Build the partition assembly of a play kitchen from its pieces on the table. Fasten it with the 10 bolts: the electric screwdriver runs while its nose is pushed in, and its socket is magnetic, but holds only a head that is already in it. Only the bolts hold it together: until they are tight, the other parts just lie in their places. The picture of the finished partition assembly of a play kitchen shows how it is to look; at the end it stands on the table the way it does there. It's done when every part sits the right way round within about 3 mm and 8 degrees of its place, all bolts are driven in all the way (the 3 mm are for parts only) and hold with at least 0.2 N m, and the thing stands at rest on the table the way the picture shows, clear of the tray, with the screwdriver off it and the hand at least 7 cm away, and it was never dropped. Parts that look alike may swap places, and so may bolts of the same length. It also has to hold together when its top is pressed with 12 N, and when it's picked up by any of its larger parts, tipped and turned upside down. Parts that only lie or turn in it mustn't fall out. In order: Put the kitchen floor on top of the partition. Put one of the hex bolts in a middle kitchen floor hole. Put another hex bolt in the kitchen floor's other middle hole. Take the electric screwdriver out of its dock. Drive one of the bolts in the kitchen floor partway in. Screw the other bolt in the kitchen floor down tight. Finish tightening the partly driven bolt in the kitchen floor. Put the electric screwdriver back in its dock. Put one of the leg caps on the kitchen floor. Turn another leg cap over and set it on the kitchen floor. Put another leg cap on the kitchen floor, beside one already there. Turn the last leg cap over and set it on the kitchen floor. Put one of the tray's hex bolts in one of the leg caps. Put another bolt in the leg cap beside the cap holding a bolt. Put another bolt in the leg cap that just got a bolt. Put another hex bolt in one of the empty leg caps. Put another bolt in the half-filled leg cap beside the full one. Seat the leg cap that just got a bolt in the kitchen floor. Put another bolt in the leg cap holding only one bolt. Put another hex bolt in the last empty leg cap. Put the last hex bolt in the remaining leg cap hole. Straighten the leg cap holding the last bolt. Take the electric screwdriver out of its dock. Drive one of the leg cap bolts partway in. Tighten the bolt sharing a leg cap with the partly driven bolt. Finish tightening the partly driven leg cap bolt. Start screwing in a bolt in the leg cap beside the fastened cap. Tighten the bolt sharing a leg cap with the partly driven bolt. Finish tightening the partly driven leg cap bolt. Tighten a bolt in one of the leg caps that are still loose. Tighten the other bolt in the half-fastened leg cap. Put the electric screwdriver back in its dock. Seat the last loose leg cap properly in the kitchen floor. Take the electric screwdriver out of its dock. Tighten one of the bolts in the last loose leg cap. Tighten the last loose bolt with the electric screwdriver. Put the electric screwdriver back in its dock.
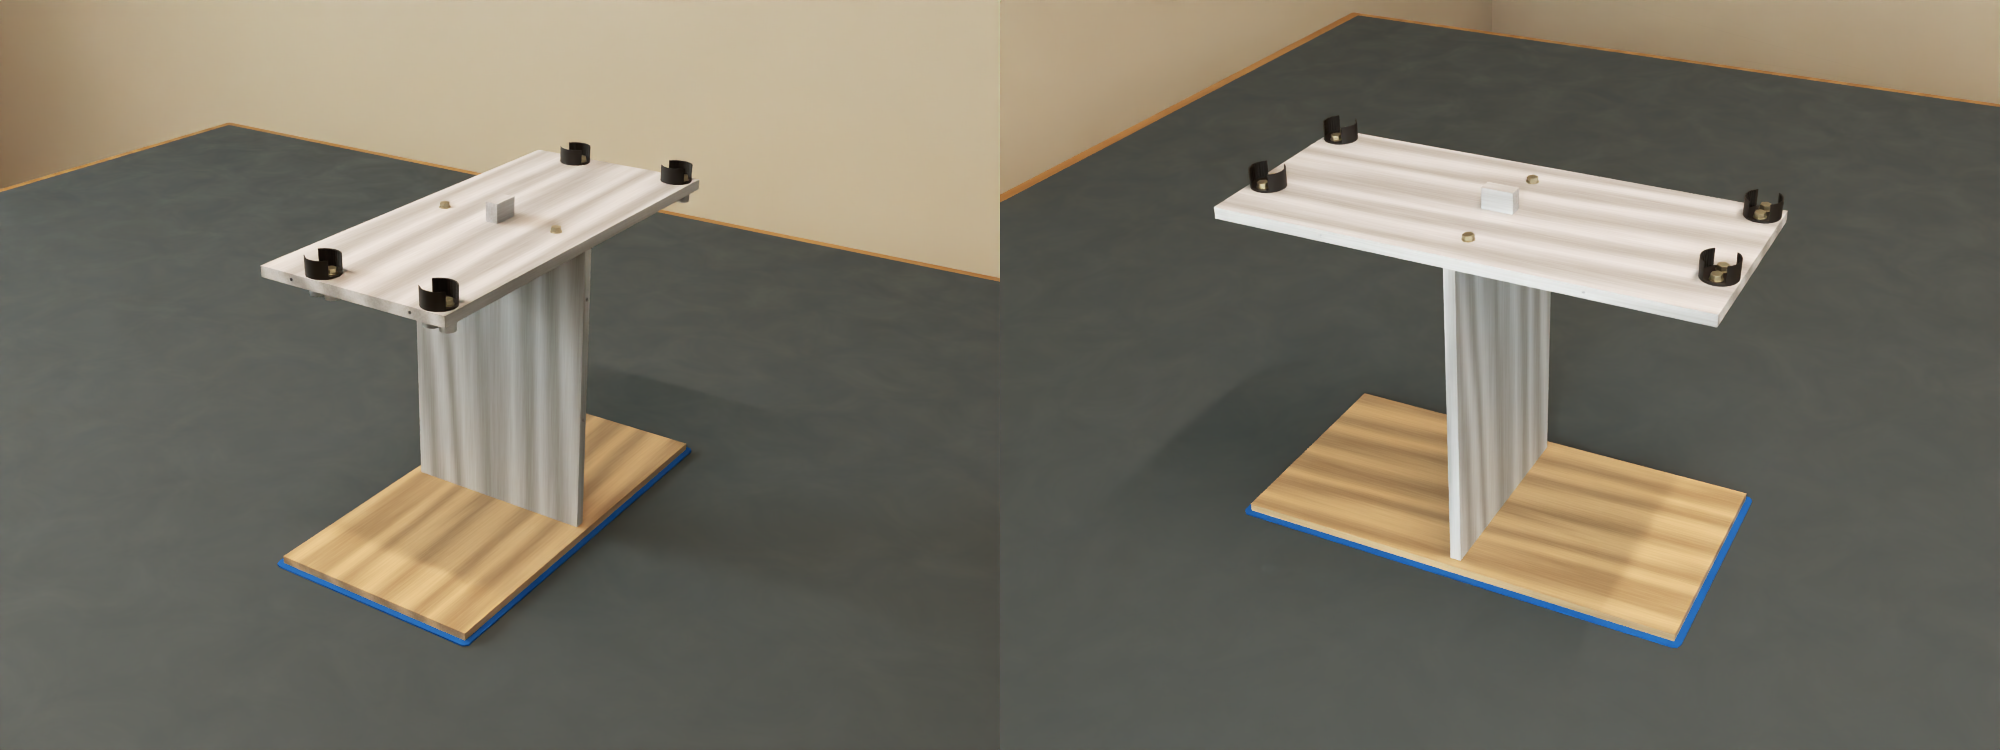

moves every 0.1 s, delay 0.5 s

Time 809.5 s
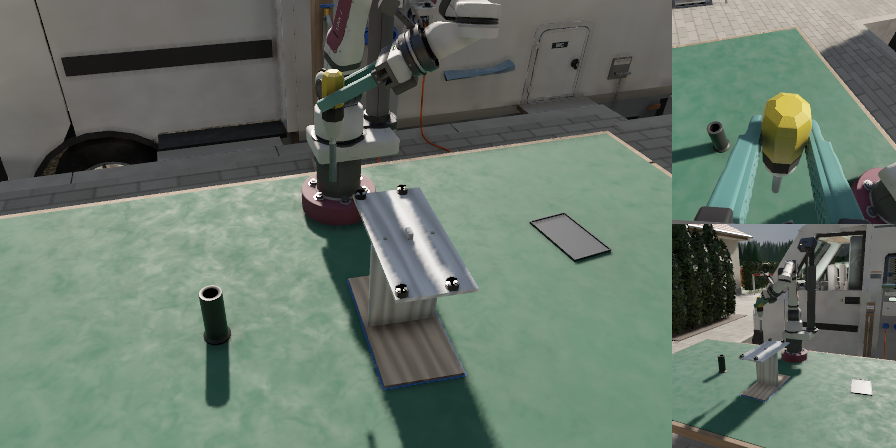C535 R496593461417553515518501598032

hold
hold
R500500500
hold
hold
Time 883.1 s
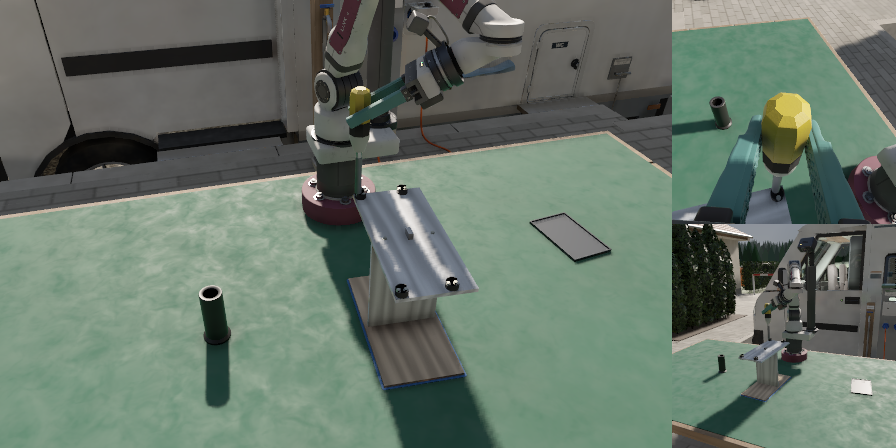C535 R505600463416554508510501600032

hold
hold
hold
hold
hold
hold
hold
hold
R501499499
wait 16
R500500500
hold
R500500500
hold
hold
hold
hold
hold
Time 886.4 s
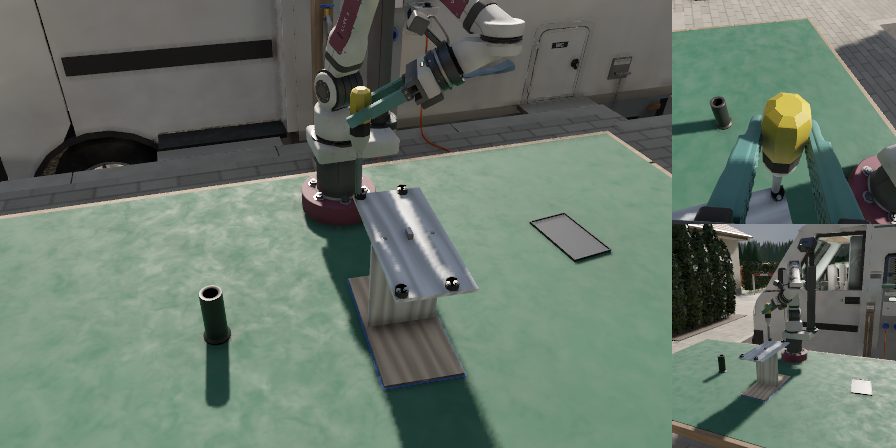C535 R505600463416554508510501600032

hold
hold
hold
hold
hold
hold
hold
R501499500
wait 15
R500500500
hold
R499500500
hold
hold
hold
hold
hold
hold
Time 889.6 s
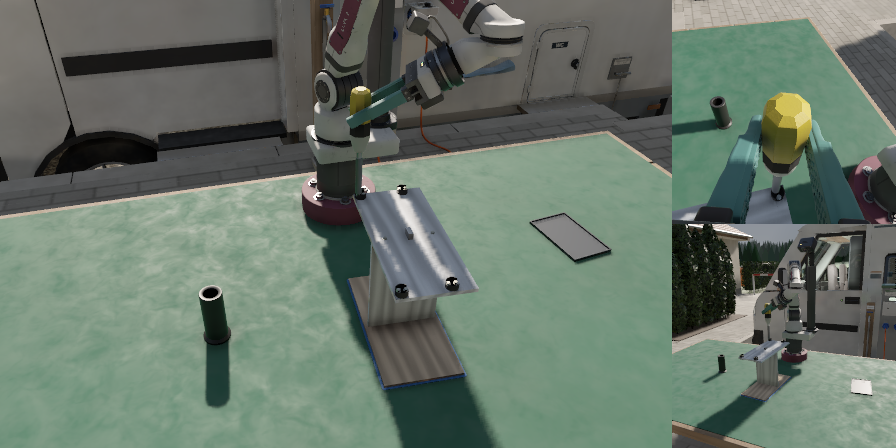C535 R505600463416554508510501600032

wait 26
R499499501
hold
hold
hold
hold
hold
hold
hold
hold
hold
hold
hold
hold
hold
hold
hold
R500500500
R500501500
R500502500
R500502500
hold
hold
hold
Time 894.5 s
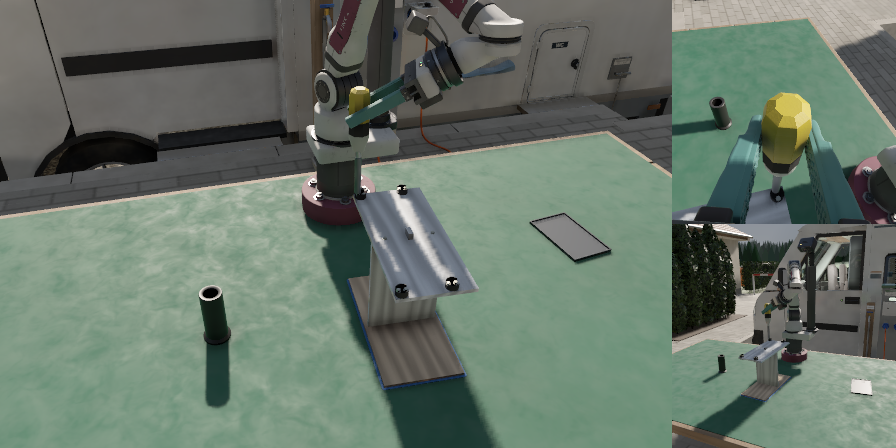C535 R505600463416554508510501600032

hold
hold
hold
hold
hold
hold
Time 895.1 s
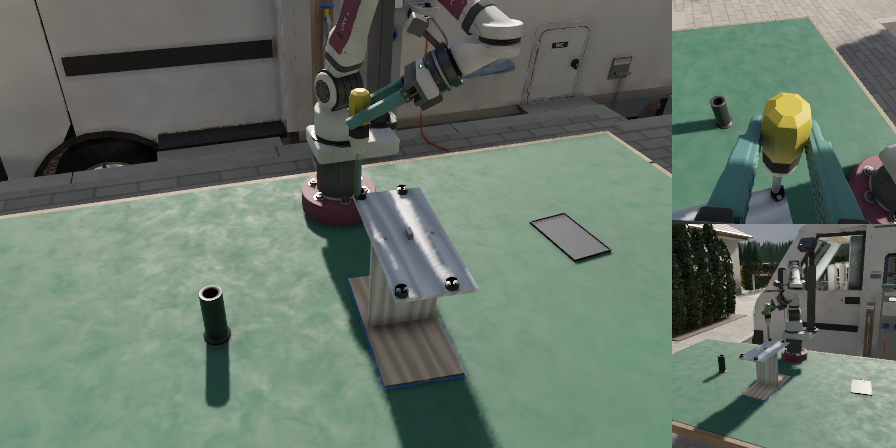C535 R505601463416554507510501600032

hold
hold
hold
hold
hold
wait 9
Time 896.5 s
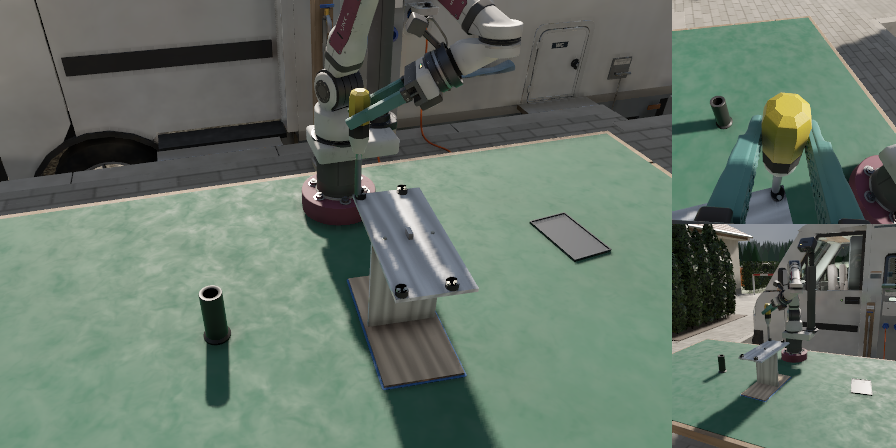C535 R505601463416554507510501600032

hold
hold
hold
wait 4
R500500501
R500500503
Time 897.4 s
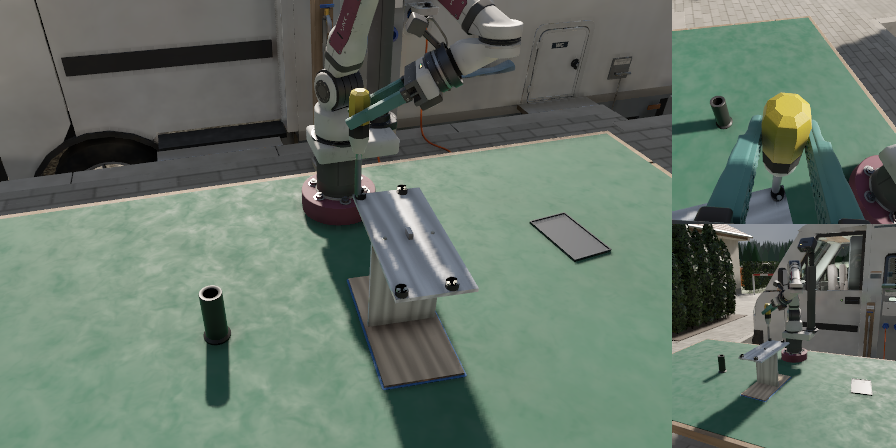C535 R505601463416554507510501600032

hold
R500500502
hold
hold
hold
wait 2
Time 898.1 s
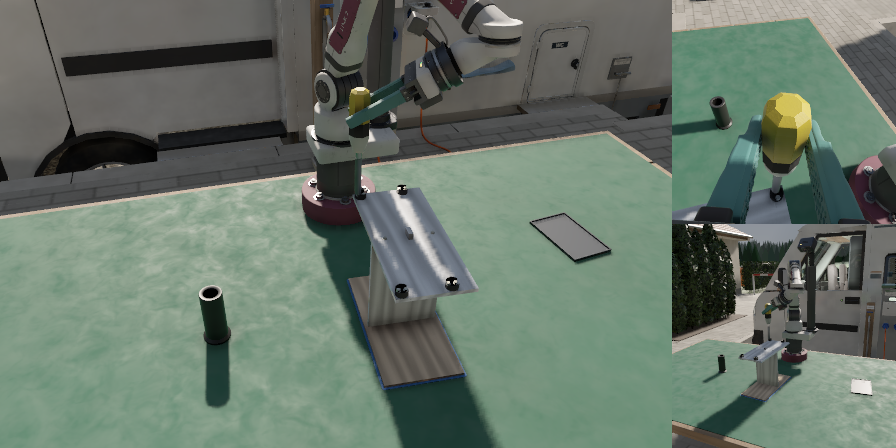C535 R505601464416554507509501600032

hold
hold
hold
hold
hold
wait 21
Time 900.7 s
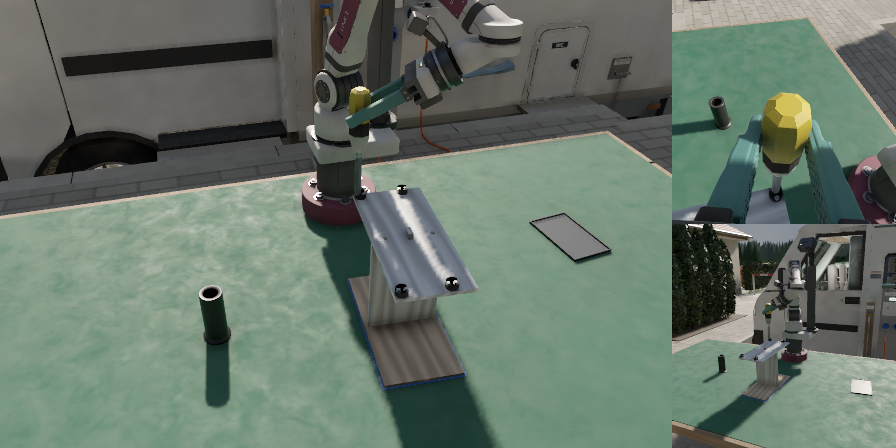C535 R505601464416554507509501600032

R500499500
hold
R498497500
R497496501
R496496501
R495498500
R495499500
R496499500
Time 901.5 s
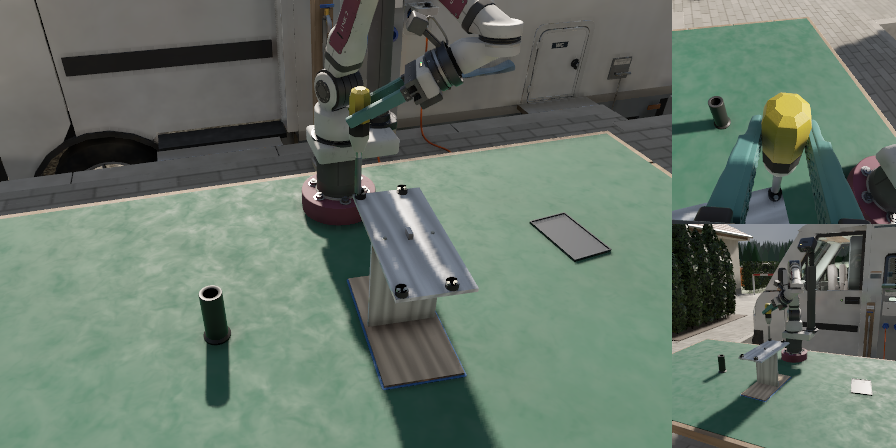C535 R505601464416554508510500600032

hold
hold
hold
hold
hold
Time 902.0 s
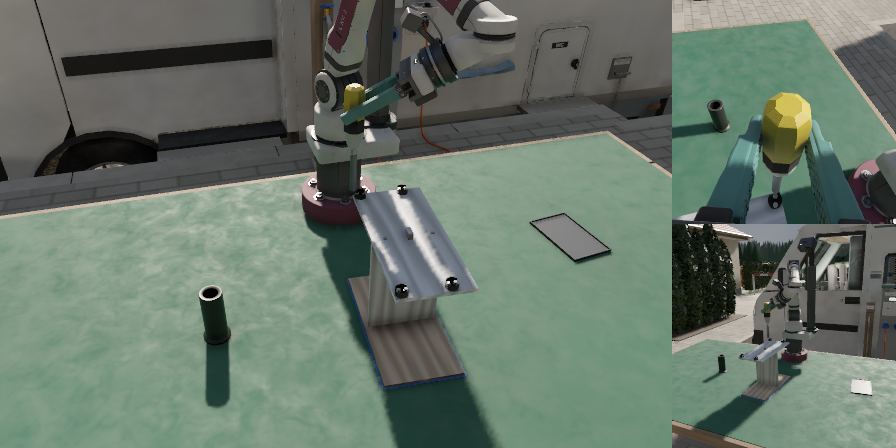C535 R503600464416554508510501600032

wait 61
R502500500
R507501500
R509501500
R505501500
hold
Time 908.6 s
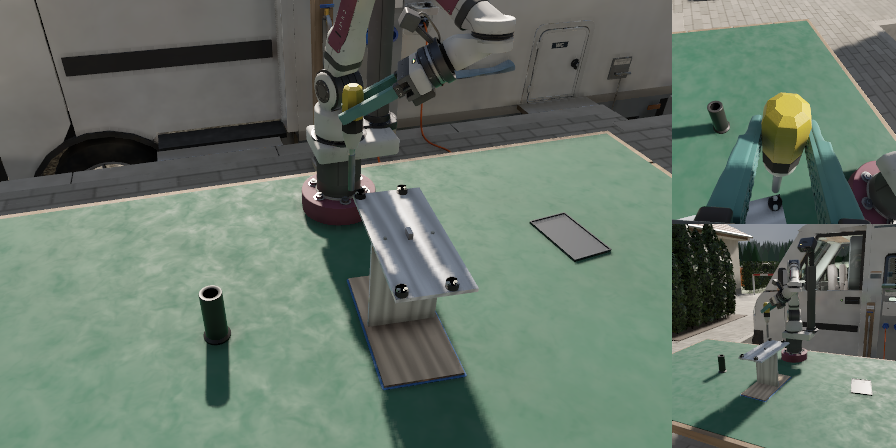C535 R502600464416554508510501600032

hold
hold
hold
hold
hold
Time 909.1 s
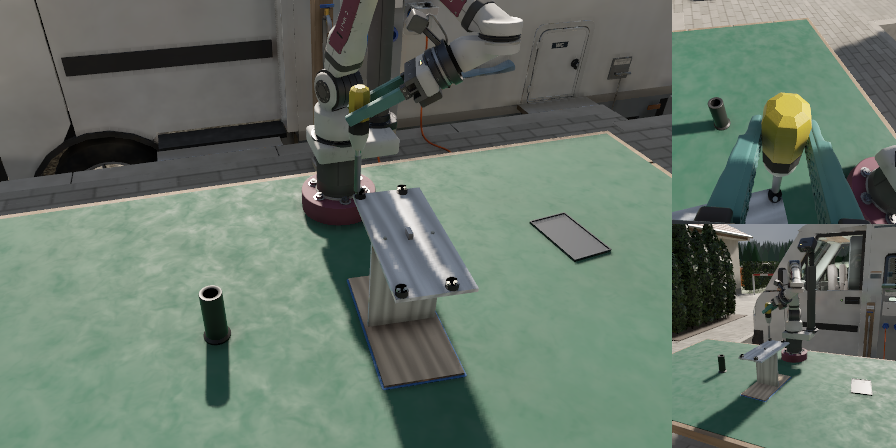C535 R505600464416554508510501600032

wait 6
R501499500500501500500
R501499500500503500500
R501499500500504500500
hold
R500500500
hold
hold
hold
hold
